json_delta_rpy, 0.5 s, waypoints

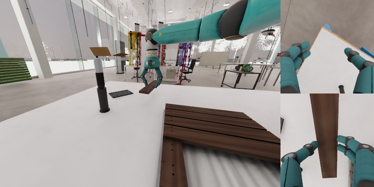R 600 -361 97, -1 -1 -100, -79 -61 1, 40, tips 0 -29 144, 12 29 146, -12 29 146. L 601 376 169, 0 0 -100, 96 -29 0, 79, tips 0 49 145, 12 -48 147, -12 -48 146. Base. Head -30 20. Camera 181 -47 231, 81 -47 -34, -50 -87 0

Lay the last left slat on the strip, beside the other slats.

{"right": {"position": {"x": -0.9, "y": 0.5, "z": 6.0}, "rotation": {"roll": 0.0, "pitch": 0.1, "yaw": 0.1}, "grip": 0.20, "thumb": {"thumb_x": 0.0, "thumb_y": 29.5, "thumb_z": -11.1}, "index": {"index_x": 0.0, "index_y": -24.2, "index_z": -7.4}, "middle": {"middle_x": 0.0, "middle_y": -24.1, "middle_z": -7.2}}, "left": {"position": {"x": 0.0, "y": 0.0, "z": -0.4}, "thumb": {"thumb_x": 0.0, "thumb_y": -0.4, "thumb_z": 0.0}, "index": {"index_x": 0.0, "index_y": -0.4, "index_z": 0.0}, "middle": {"middle_x": 0.0, "middle_y": -0.4, "middle_z": 0.0}}, "base": {"forward": -0.5, "left": -0.3, "turn_left": 0.0}}
